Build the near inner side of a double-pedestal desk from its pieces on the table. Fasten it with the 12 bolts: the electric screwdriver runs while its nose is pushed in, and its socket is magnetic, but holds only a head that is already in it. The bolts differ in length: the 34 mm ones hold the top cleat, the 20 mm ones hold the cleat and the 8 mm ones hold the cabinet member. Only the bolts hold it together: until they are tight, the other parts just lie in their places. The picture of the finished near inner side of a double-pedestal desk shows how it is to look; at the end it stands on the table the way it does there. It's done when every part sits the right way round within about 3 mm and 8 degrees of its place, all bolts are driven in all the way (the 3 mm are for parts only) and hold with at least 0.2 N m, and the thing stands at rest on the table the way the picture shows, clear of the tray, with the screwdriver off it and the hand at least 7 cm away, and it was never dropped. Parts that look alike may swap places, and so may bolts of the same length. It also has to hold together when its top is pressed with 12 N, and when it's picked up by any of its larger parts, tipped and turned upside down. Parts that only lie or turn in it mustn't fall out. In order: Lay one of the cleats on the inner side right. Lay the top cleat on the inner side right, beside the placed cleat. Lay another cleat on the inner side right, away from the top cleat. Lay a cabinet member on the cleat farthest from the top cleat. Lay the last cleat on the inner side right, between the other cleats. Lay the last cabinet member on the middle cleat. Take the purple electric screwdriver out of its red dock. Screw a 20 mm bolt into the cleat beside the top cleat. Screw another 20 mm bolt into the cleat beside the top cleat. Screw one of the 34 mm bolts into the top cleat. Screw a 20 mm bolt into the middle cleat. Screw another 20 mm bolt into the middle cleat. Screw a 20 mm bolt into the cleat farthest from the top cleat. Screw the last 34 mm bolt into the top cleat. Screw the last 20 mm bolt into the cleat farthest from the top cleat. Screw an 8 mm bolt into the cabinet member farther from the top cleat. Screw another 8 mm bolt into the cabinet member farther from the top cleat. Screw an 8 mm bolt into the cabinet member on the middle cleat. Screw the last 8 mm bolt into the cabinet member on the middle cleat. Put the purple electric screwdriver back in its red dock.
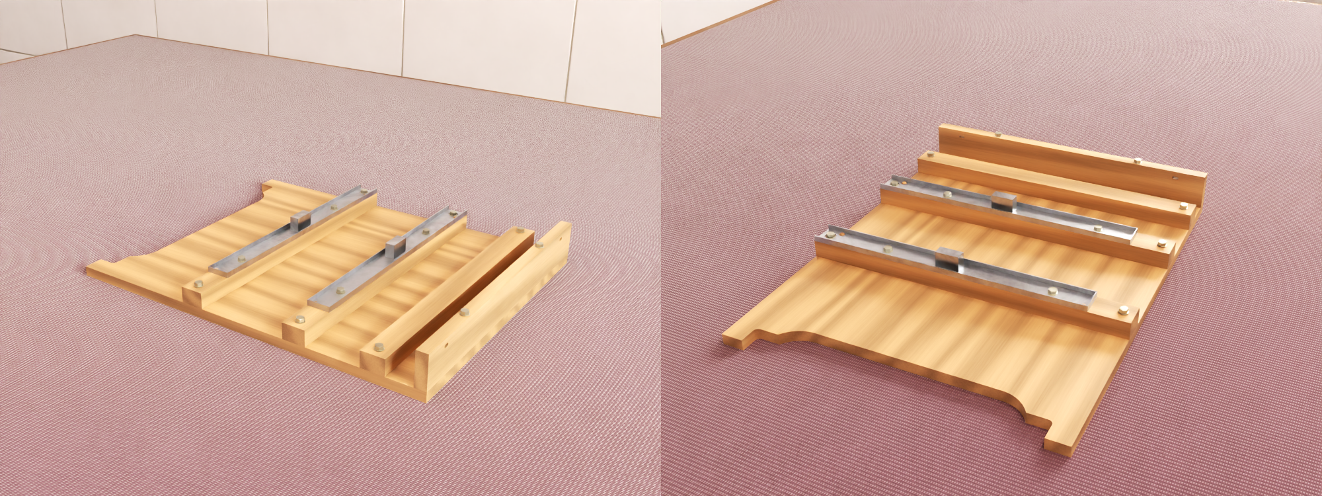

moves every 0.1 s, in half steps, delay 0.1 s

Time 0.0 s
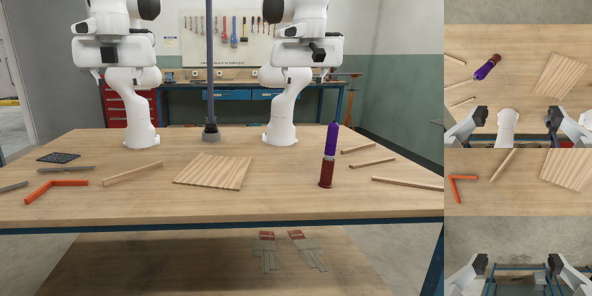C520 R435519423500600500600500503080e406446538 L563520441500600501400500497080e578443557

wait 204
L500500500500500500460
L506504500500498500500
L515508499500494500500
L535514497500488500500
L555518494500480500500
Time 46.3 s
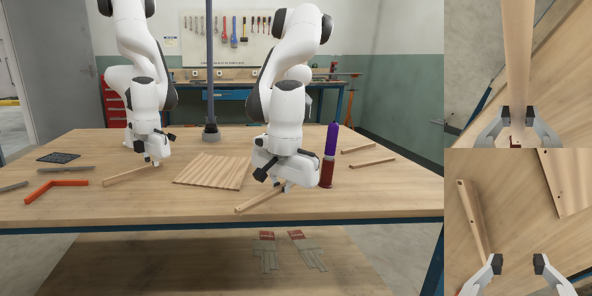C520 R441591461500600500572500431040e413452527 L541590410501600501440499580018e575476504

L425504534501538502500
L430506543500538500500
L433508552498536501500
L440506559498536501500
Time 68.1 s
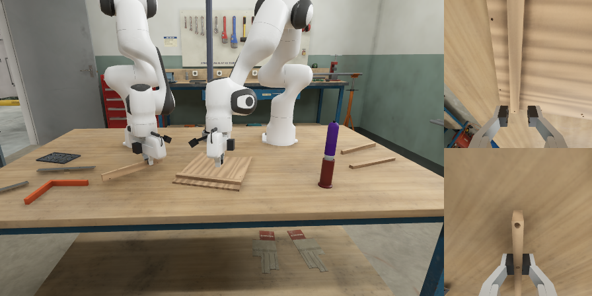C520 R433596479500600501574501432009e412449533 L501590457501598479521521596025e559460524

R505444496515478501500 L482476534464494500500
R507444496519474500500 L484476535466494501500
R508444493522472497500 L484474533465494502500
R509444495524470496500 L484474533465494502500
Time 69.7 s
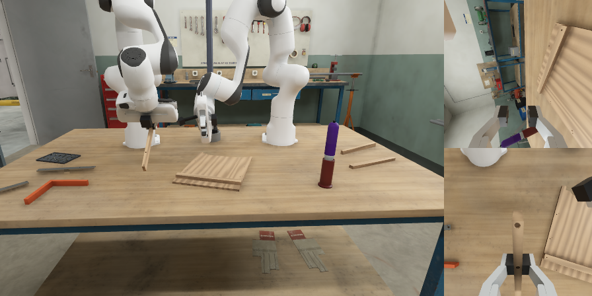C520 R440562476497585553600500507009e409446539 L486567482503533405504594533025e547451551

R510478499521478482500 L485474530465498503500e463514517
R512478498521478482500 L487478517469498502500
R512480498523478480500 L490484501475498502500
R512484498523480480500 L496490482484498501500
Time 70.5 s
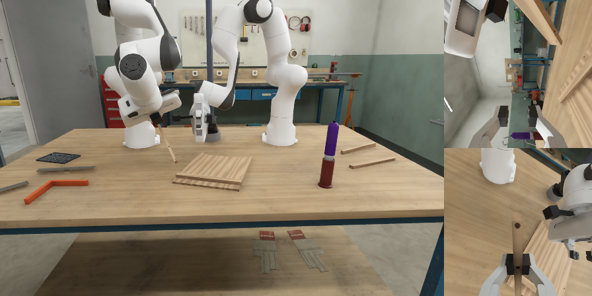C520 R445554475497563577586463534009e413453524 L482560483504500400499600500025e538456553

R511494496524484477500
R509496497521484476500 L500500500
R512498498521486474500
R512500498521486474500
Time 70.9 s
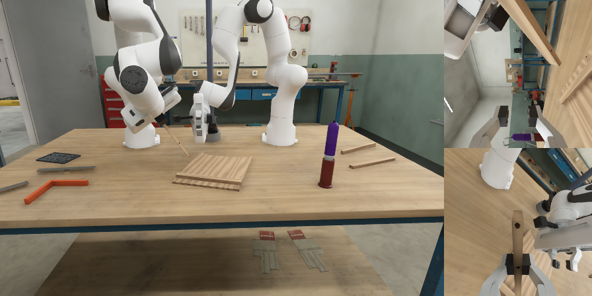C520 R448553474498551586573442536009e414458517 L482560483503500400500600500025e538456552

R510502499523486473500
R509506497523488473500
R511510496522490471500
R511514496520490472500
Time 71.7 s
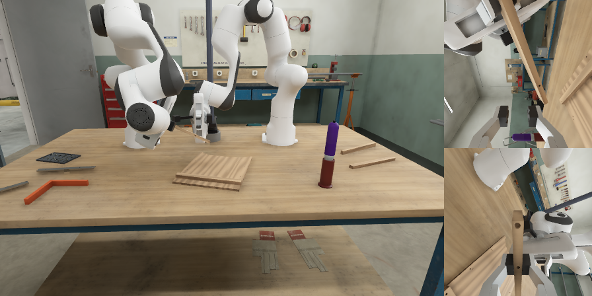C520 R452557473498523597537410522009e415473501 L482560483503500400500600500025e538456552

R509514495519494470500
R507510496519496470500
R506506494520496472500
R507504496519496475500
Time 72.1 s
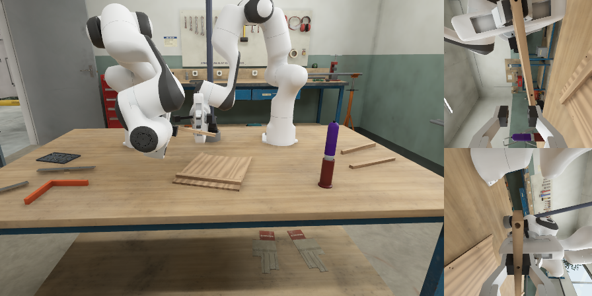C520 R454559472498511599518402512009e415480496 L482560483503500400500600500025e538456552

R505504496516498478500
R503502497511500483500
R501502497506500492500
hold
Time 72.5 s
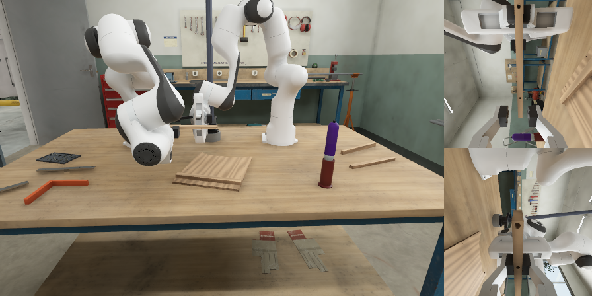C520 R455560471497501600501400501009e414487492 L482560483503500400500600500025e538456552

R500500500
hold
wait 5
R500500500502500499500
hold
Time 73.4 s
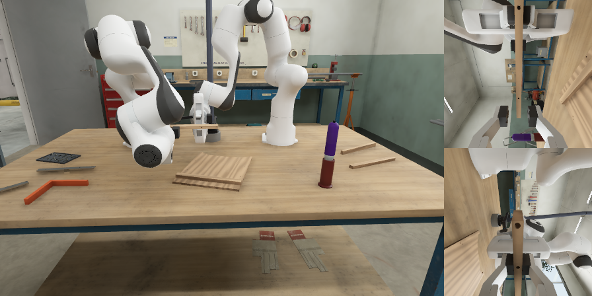C520 R455560471497500600500400500009e414487491 L482560483503500400500600500025e538456552

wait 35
L499500498
L501500496
L502500489
L503500478
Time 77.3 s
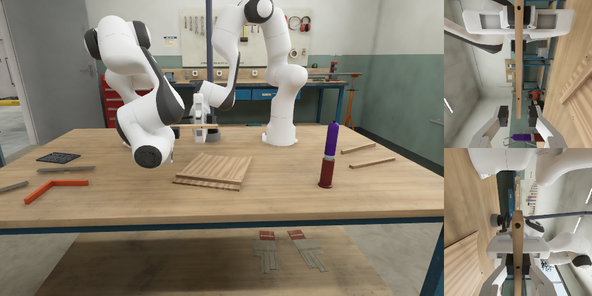C520 R455560471497499600500400499009e414488491 L482560482503500400500600500025e538456552

L502502470
L502502468
L500500468
L500500470
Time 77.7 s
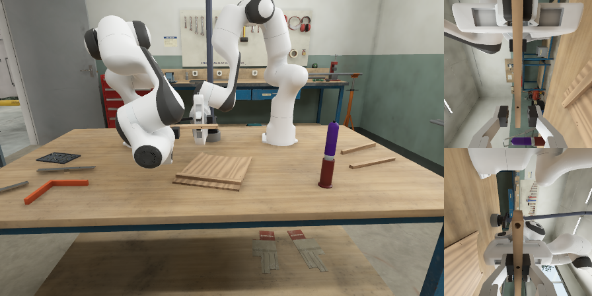C520 R455560471497499600500400499009e414488491 L482560476504500400500600500025e538457550

L502500476502502499500
L502500482
L500498487
L499500492
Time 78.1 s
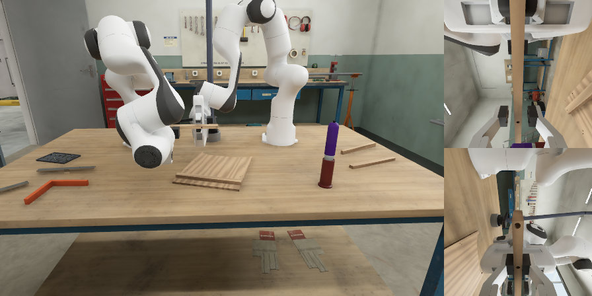C520 R455560471497499600500400499009e414488491 L483560472503501400501600501025e538457548

L499500496500500500475
hold
hold
hold
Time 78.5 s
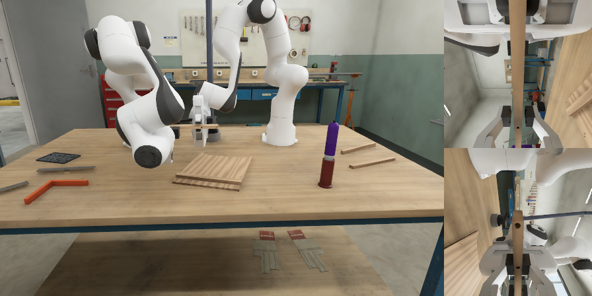C520 R455560471497499600500400499009e414488491 L482560470503501400501600501009e538457548

hold
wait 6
Le509500482
hold
hold
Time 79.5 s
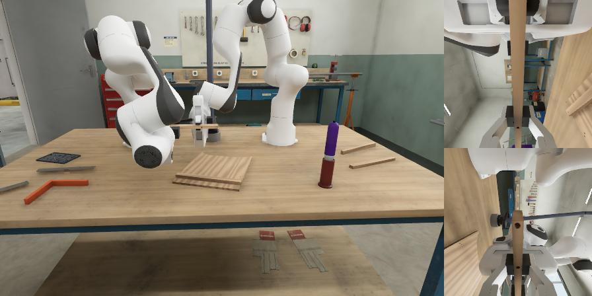C520 R455560471497499600500400499009e414488491 L482560471503501400501600501009e539457547

L500500500
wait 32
R500500500500500500522
hold
hold
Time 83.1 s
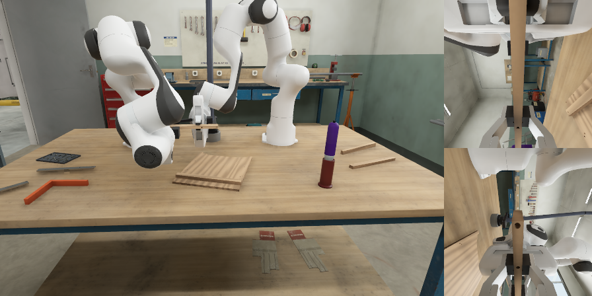C520 R455560471497499600500400499009e414488491 L482560470503501400500600501009e539457546

hold
hold
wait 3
R500500494
R500500487
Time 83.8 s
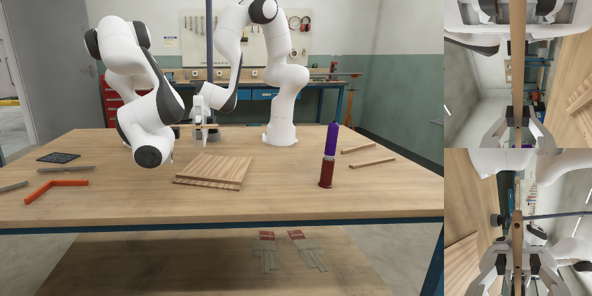C520 R455560471497499600500400499031e414488491 L482560471503501400501600501009e539457546

R500500475
R500498462
R495496453496500499500
R488490451489500499500 L502502499
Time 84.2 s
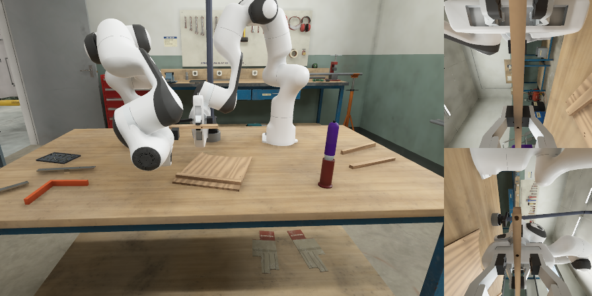C520 R455560466497499600500400499031e414492489 L482560471503501400501600501009e539457546

R478484453483500499500 L502504495506500500500
R469478458476500498500 L505510490513500500500
R462476462472500499500 L509516484520500497500
R461472465470500500500 L513524481530500494500
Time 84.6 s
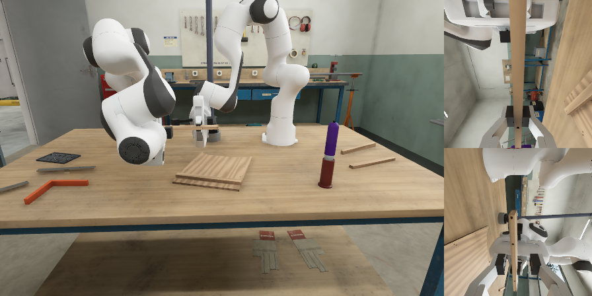C520 R451557456497511599499401511031e413493489 L483561470503505400501600505009e540457545

R467480471475498500500 L515526476536502494500
R478486480483498499500 L515528476537502496500
R488494489491500499500 L517528475539502495500
R494498496496500499500 L517528475539502495500
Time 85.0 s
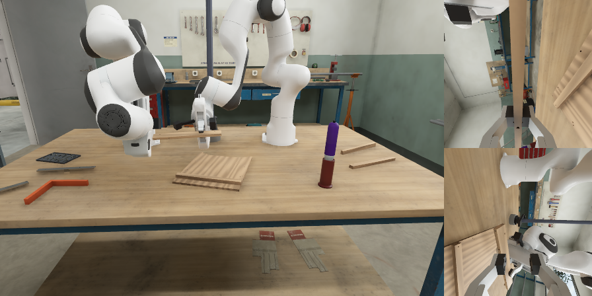C520 R444553450497528596499404528031e410486492 L486567465503528404505596528009e545455543

L516528473539504497500
L515530476539504497500
L514528474537504496500
L514528474537504496500
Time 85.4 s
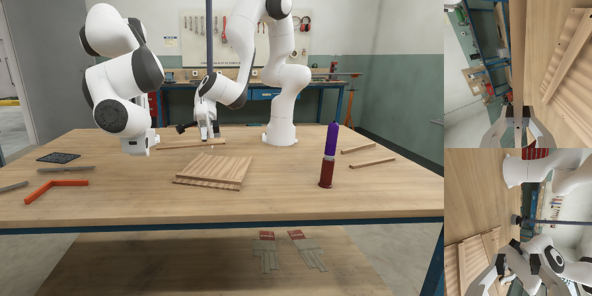C520 R443552449497530595498405530031e410485492 L489573460503556417509582556009e550455538

L515530476537506498500
L515528476537506498500
L517528475537504498500
L515526476537504498500
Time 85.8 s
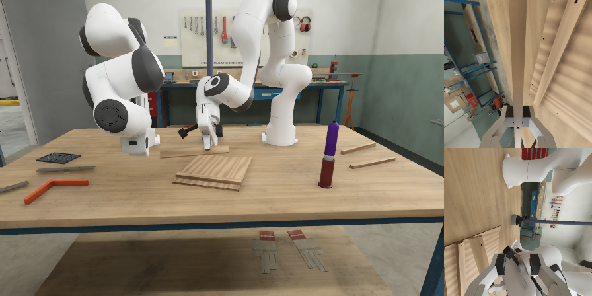C520 R443552449497530595498405530031e410485492 L493580455503576435514564576009e552457531

L516526478537506498500
L516526478536506500500
L515526476536506500500
L515524476536506500500
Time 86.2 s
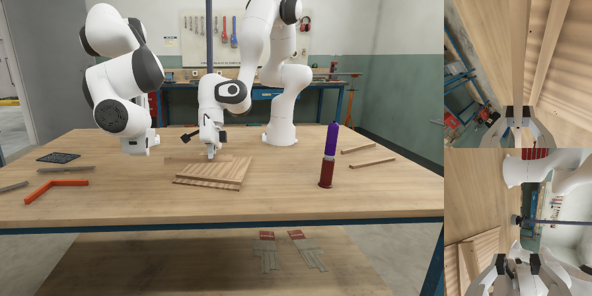C520 R443552449497530595498405530031e410485492 L496585450502591459518540590009e556461523

L516524478536506500500
L518524477534506501500
L515526482534506499500
L511528483530504500500
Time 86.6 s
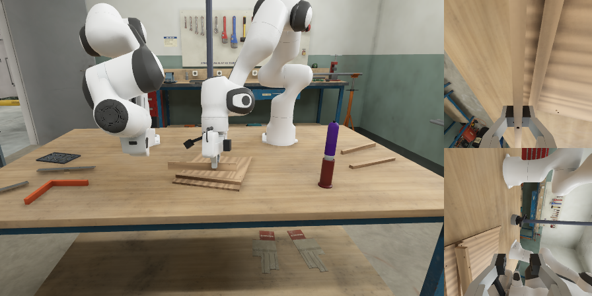C520 R443552449497530595498405530031e410485492 L499590445501599484523515596009e563467514

L509532489523504500500
L508534491515502501500
L503528497507502502500
L499520498503500501500
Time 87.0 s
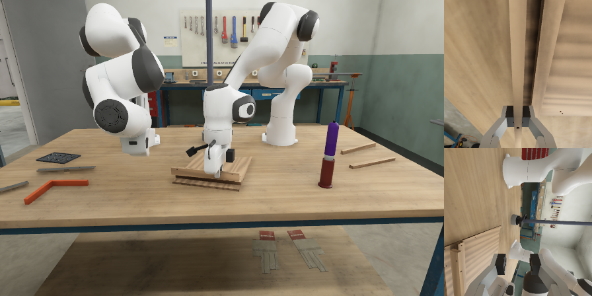C520 R443552449497530595498405530031e410485492 L501597443500600500525500597009e566473507

L499512498500500500500
L500506500
hold
hold
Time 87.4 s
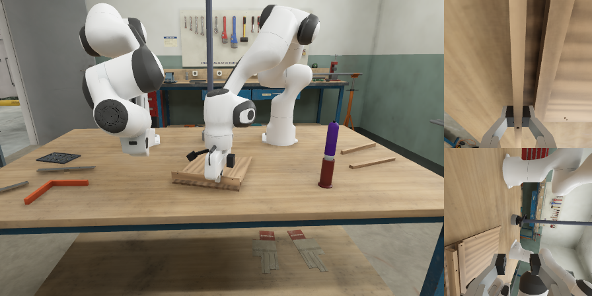C520 R443552449497530595498405530031e410485492 L501599443500600500525500597009e565474506

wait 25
L500502500
L500504500
L500508500
L500510500
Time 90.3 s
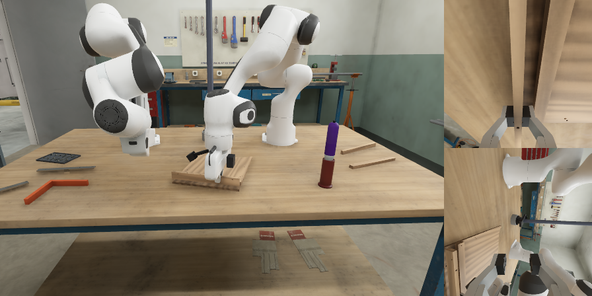C520 R443552449497530595498405530031e410485492 L501600443500600500525500597009e565475506

L500510500
L500508500
L500508500
L500506500500500500514
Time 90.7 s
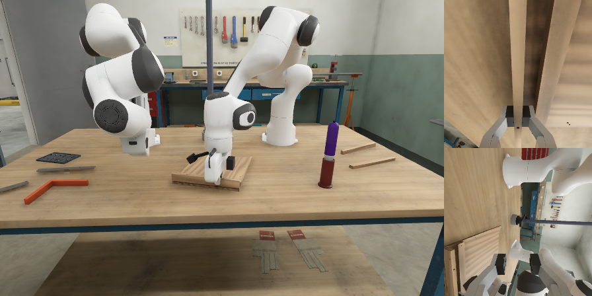C520 R443552449497530595498405530031e410485492 L501602443500600500525500597009e565476505

L500504500500500500508
hold
hold
hold
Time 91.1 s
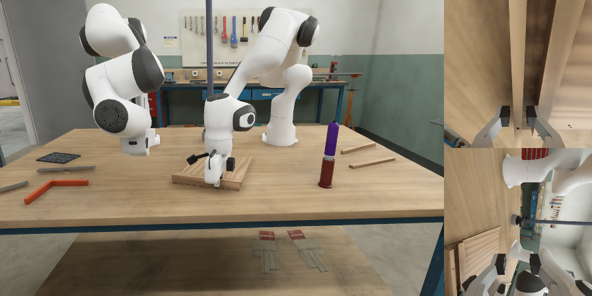C520 R443552449497530595498405530031e410485492 L501603443500600500525500597017e565476505

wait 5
L500498500500500500512
L500494500
L500488500
L500476500
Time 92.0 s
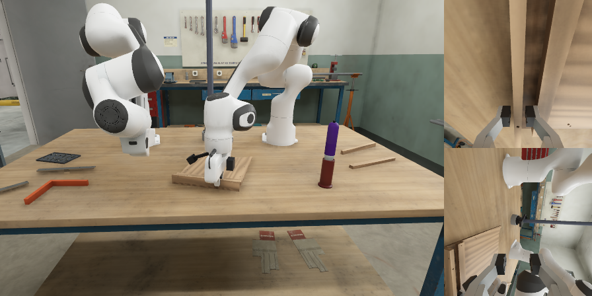C520 R443552449497530595498405530031e410485492 L501602443500600500525500597026e565476505

L500466500
L500460500
L500464500
L499470498
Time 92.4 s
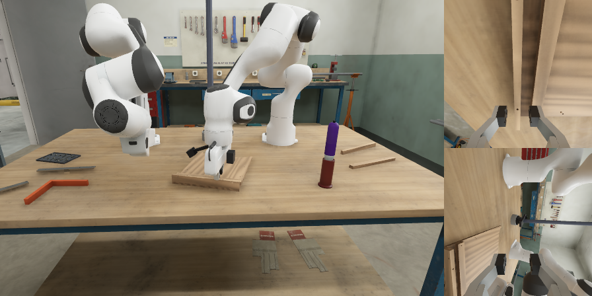C520 R443552449497530595498405530031e410485492 L501595443500600500525500597029e566472508

L500480500
L500490500
hold
hold
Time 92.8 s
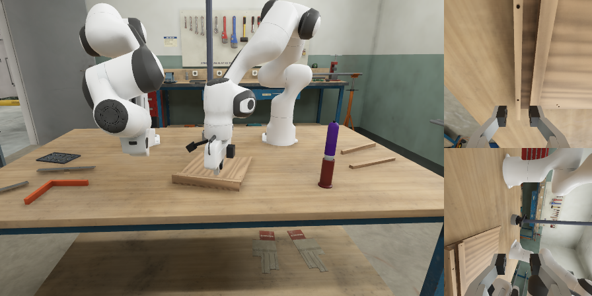C520 R443552449497530595498405530031e410485492 L501591443500600500525500597029e567470510

hold
Le489496506
hold
hold
hold
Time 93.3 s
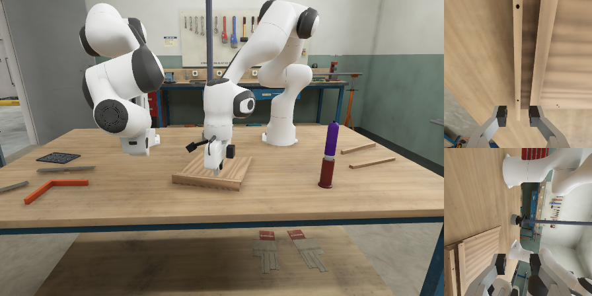C520 R443552449497530595498405530031e410485492 L501591443500600500525500597029e565469511

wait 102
L503498501500500500512
L508494504
L518486509500498500500
L535474516500496500500
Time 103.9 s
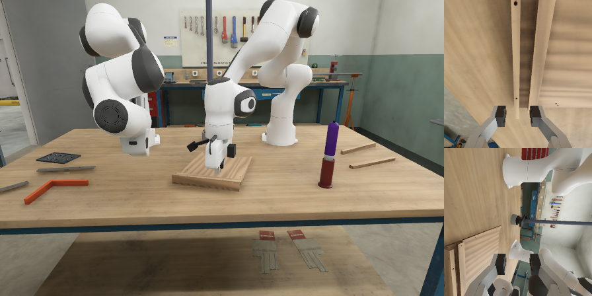C520 R443552449497530595498405530031e410485492 L503590444500600500525500597041e566468512

L552462522500496500500
L569454527500494500500
L577450533502494499500
L581448534502492499500
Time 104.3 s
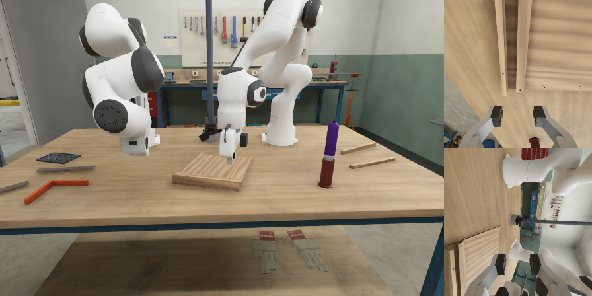C520 R443552449497530595498405530031e410485492 L516581450500600500521500598041e572457523

L578446537502492499500
L577446539502492499500
L576446542502494499500
L576448544502494499500
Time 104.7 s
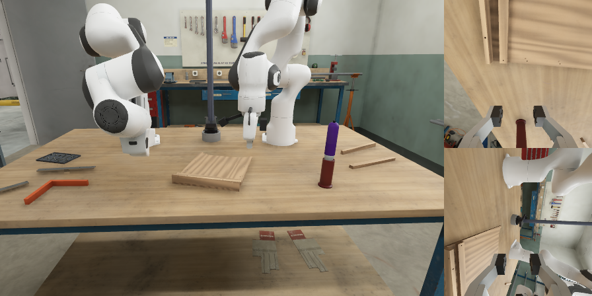C520 R443552449497530595498405530031e410485492 L530571457500600500516500599041e575450536

L578452543502492499500
L583456539502490499500
L588462535502490499500
L588470534501490497500
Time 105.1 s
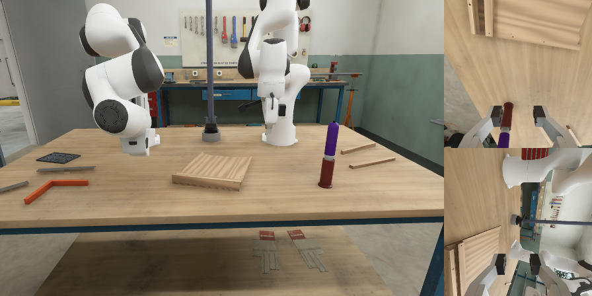C520 R443552449497530595498405530031e410485492 L549561466499600500510500600041e571443561

L589478533501490497500
L593478532502488499500
L598478532502488499500
L598480534502488499500
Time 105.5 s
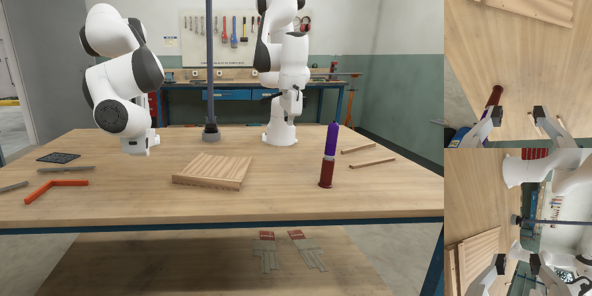C520 R443552449497530595498405530031e410485492 L568556473500600500502500600041e570443574

L598484534502488499500
L598488528499488498500
L601496523499488498500
L600506521502488499500e498500494
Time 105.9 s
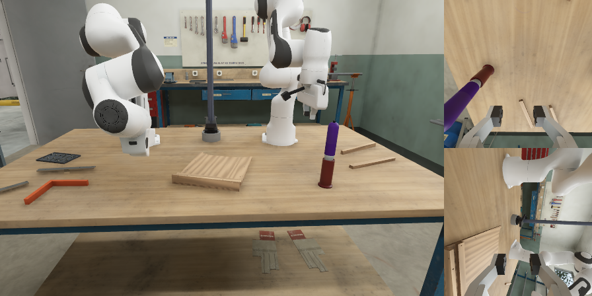C520 R443552449497530595498405530031e410485492 L588554479500600500493500600041e570444580

L601514518502488499500
L600520514501488497500
L599522513501488497500
L599522511499488498500
